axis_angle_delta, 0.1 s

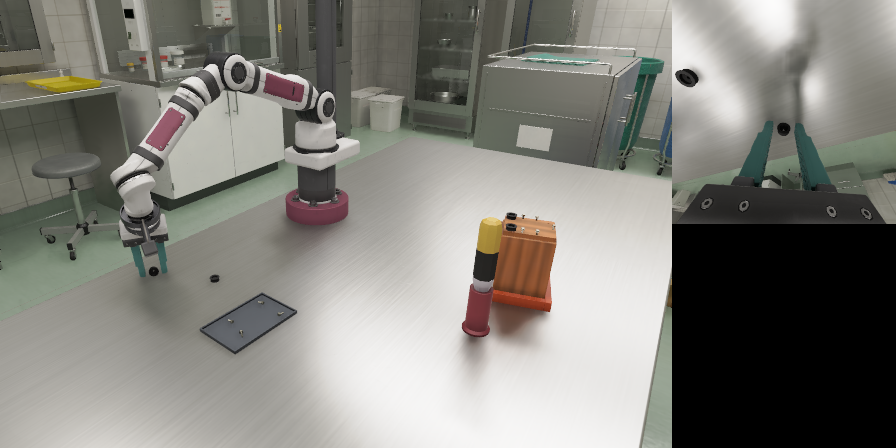R -69 -466 21, -31 20 -93, -54 -84 0, 31. Camera 745 -935 530, -53 73 -43, 81 59 0

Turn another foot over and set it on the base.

position: 0.0 0.0 0.0
